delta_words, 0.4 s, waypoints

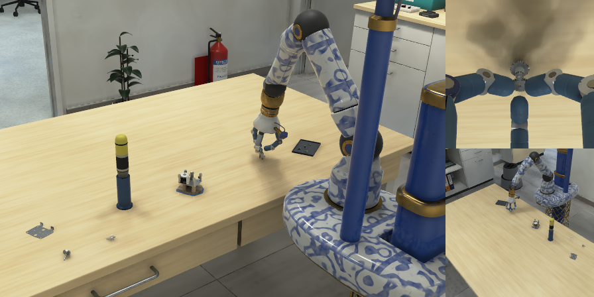R 159 849 1766, -10 98 14, -99 -9 -8, 13, tips 0 -15 133, 12 7 133, -13 7 132. Base. Camera 884, 1 43 90, 100 -3 0

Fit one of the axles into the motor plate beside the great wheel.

R down 11 tipaway 0 open 1t500500500i500500500m499501500
